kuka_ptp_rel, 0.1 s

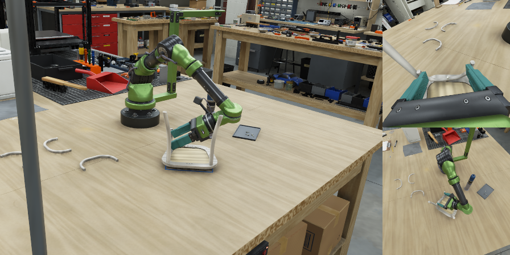R joints 21 56 29 82 -104 135 -71, 362 -153 79, -65 -58 -50, -67 74 0, 91. Camera 1208 -1032 596, -62 70 -36, 73 68 6

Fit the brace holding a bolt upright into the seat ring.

PTP_REL {A1 -0.17, A2 0.24, A3 -0.14, A4 -0.35, A5 -0.03, A6 0.03, A7 -0.11}
GRIP(93.7)
